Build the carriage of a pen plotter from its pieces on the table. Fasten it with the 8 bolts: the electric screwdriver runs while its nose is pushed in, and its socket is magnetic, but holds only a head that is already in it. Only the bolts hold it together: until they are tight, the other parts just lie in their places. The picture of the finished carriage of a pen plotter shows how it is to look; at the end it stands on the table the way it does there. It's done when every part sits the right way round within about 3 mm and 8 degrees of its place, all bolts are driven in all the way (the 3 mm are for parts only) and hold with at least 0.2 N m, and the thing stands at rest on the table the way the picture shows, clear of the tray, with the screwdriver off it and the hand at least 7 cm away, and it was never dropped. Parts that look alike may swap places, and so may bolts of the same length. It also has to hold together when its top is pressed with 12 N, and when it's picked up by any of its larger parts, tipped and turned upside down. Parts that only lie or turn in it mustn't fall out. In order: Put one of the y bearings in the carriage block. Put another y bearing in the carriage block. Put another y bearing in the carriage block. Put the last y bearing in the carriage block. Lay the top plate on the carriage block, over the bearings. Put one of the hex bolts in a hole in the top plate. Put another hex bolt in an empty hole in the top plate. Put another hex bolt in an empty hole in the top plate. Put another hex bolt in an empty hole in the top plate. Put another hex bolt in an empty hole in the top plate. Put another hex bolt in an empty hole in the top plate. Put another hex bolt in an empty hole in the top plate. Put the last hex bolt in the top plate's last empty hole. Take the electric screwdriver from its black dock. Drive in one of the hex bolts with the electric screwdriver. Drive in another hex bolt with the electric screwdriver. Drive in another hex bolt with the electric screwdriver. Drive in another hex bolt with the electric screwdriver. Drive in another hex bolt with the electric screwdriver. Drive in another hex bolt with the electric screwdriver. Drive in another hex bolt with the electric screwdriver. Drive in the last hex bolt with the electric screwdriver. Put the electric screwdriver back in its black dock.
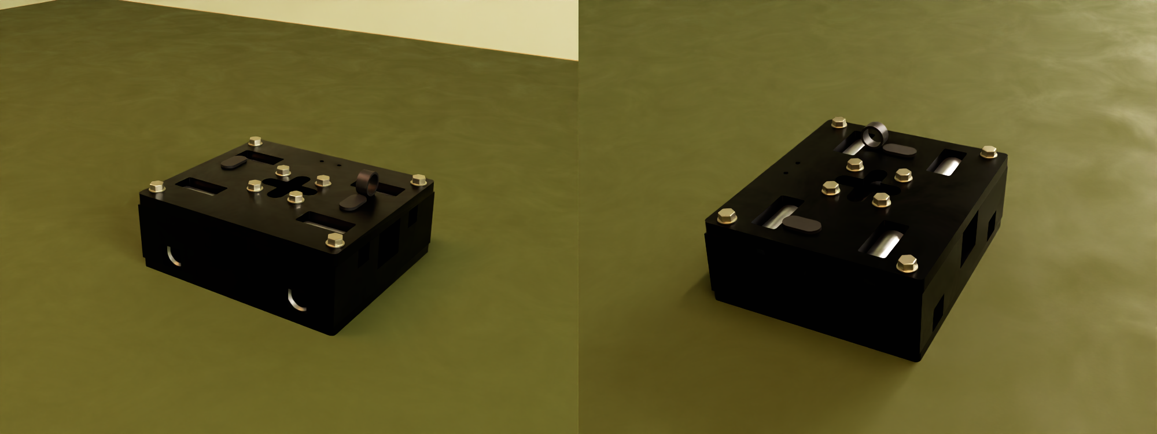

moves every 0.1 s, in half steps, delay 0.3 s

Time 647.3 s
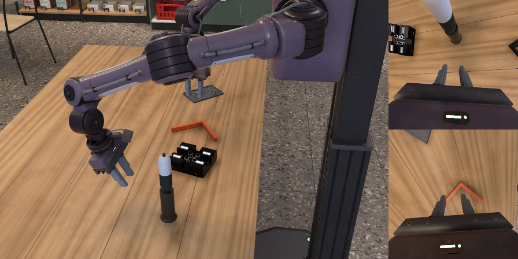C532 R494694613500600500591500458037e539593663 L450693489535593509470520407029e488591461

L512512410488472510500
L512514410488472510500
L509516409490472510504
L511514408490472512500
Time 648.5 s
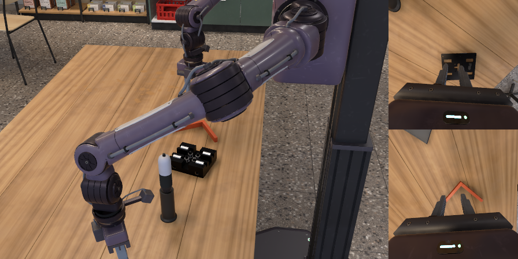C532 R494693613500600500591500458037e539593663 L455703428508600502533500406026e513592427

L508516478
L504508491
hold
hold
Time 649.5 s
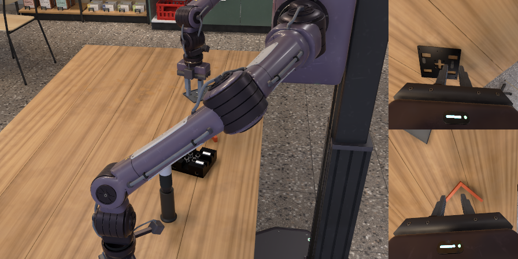C532 R494694613500600500591500458037e539594663 L458711414500600500542500409026e518596424

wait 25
L502498502500500500503
L502504502
L501512504500500502495
L501522504
L500532502500500500490
L502534502
L502528502500500500489
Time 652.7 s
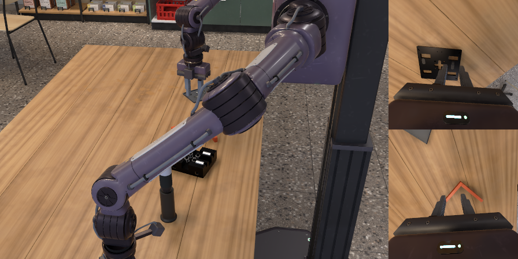C532 R494694613500600500591500458037e539594663 L457713414500600500542500409029e517596424

L502518502
L503510504
hold
hold
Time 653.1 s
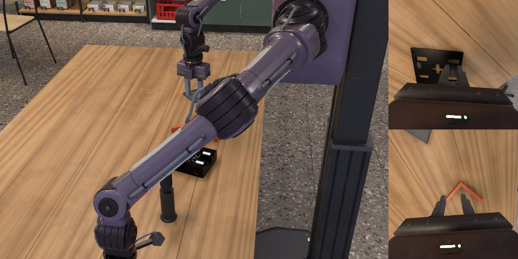C532 R494694613500600500591500458037e539594663 L457720414500600500542500409018e514601427

L502498502498500500482
hold
hold
hold
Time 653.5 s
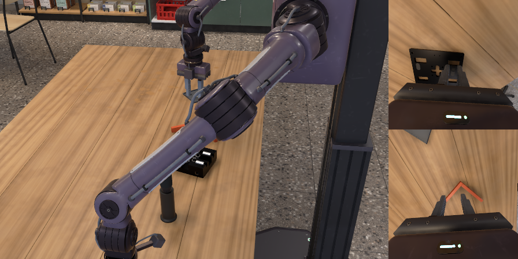C532 R494694613500600500591500458037e539594663 L457721414500600500542500409011e514602428

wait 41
L502494502
L500488502
L499474504500506502500
L498460513500512502500
L491454528498524502500
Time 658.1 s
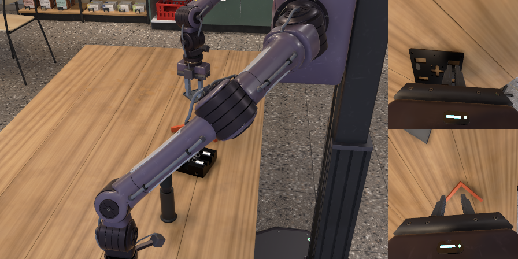C532 R494694613500600500591500458037e539594663 L457721414500600499542499409007e514601428

L482454548496534503500e494472501
L473458564493540503500
L467464575493542503500
L468470581493542503500
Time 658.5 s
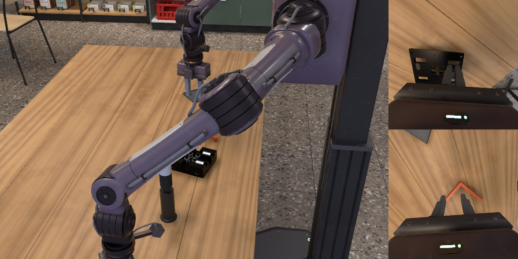C532 R494693613500600500591500458037e539594663 L456713418499600499529499404007e516597425

L471472583491540504500
L471474585491538504500
L473476582493536503500
L473478582492536501500
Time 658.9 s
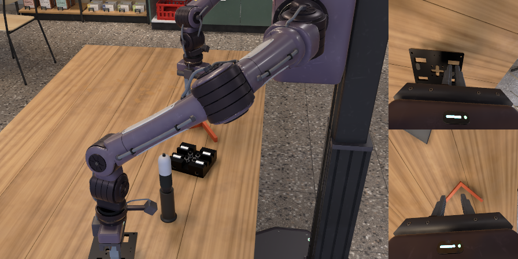C532 R494694613500600500591500458037e539593663 L448706435495600493497493400007e513593427

L473480582492538501500
L473480586492538501500
L480482587490538500500
L482484591490538500500
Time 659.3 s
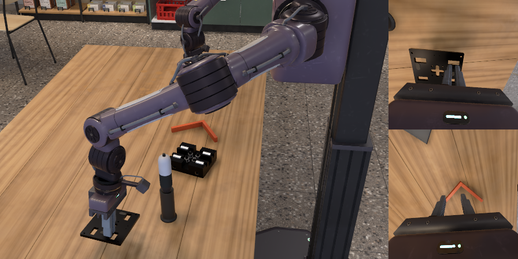C532 R494694613500600500591500458037e539593663 L442702453491599488469486406007e506591433

L487486592491538498500
L491486593491538496500
L496486590491538496500e462494570
L502488589493538495500
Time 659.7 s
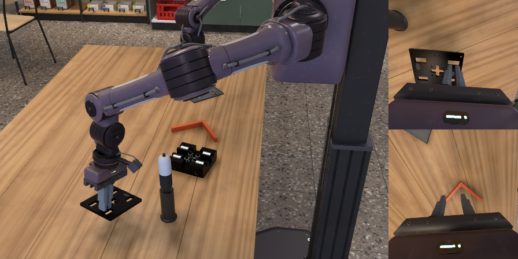C532 R494694613500600500591500458037e539593663 L437699473487598484443479420007e497590444

L510488586493540495500
L517488582495542493500
L522490583495542493500e481492563
Re498504498 L530490584497540492500
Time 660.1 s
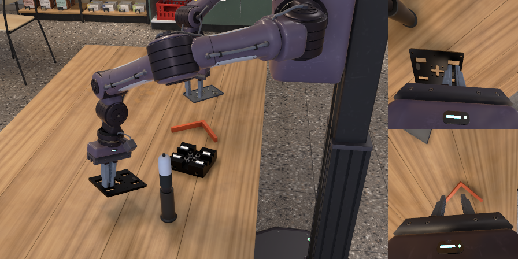C532 R494694613500600500591500458037e539593663 L436697493486597481422477442007e489589458

L538492583496540491500e486494557
L545494577498542488500
L549494578500542490500
L558504573502540489500
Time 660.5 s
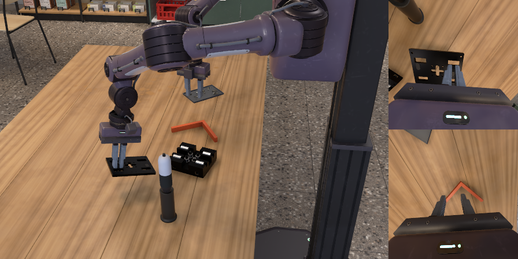C532 R494694613500600500591500458037e539593663 L441695511485597482406480471007e485588469

L561506568502538489500
L565506565504538487500e497502541
Re496502499 L569506563504536487500
L574508559506536489500e500506533
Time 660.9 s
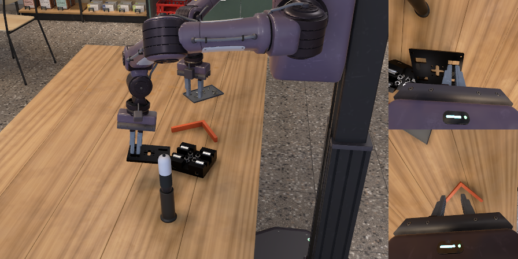C532 R494694614500600500591500458037e539593663 L452695528488598486401488502007e484587479

Re498508500 L581512554508534488500
L579512551510528490500e500510524
Re498508500 L579522544508520490500
L566522539509512494500e500518524
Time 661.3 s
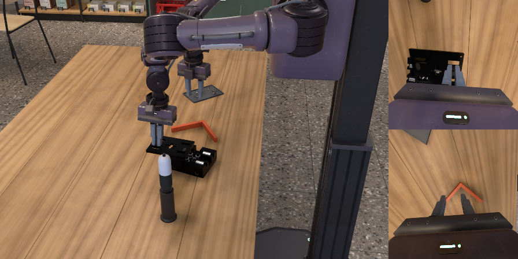C532 R494693614500600500591500458037e539593663 L468697542493599491405496530007e484588486

L558528528507506495500
L538518517505502495500
L524514508
L510508500
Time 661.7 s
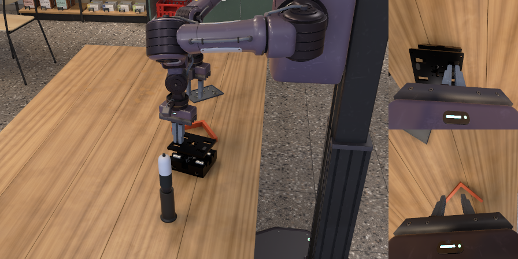C532 R494694614500600500591500458037e540594663 L484703552498600498409499542007e484592491

hold
hold
hold
hold
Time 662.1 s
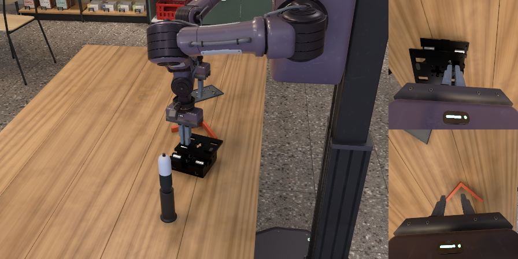C532 R494694613500600500591500458037e540594663 L488706554500600500410500543007e484595493

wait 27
L499500496
L495500495
L490504490
L483508487
L481510485
L483510487
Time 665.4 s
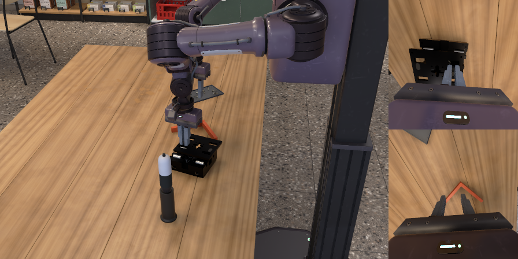C532 R494694614500600500591500458037e540594663 L487706554500600500410500543007e484595492

L490512490
L495510495
L499508496
L502506498
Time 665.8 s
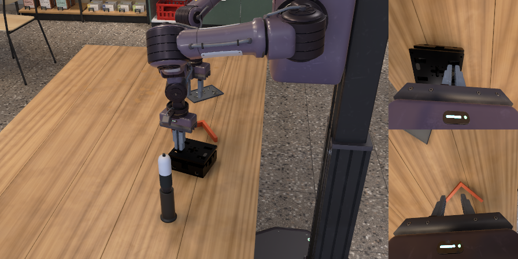C532 R494694613500600500591500458037e540594663 L483709551500600500410500543007e484596491

L502504498
L502502498
L502502498
L502502498
